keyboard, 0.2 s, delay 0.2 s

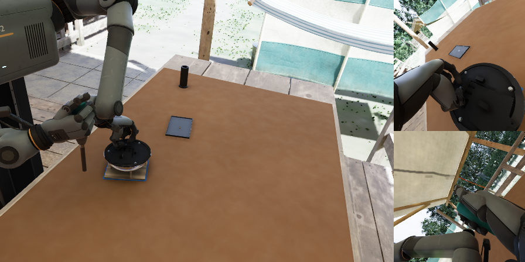R -219 395 703, 44 -32 84, 84 -17 -51, 0, tips 69 94 78, 24 36 85, 6 25 70, -12 22 63. L -177 652 874, 8 100 4, -49 7 -87, 3, tips 17 -33 107, 25 -60 109, 6 -44 75, -13 -40 66. Base. Camera 1478, 6 55 83, 99 -10 0

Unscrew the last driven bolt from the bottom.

L> a1 f1
